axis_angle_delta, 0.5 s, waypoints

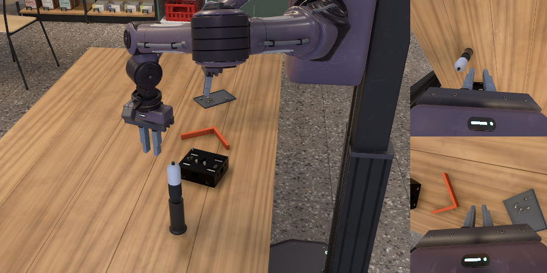R 415 -334 108, 13 24 -96, 30 -93 -19, 14. L 448 267 253, 0 0 -100, 96 -28 0, 20. Base. Camera 144 1197 896, 15 -83 -53, -99 -17 -3

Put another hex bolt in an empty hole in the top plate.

right position: 0.9 -12.1 -5.0; rotation: -0.53 0.79 -0.31 28.8
left position: 0.0 0.0 0.0
base: 0.0 0.0 0.0
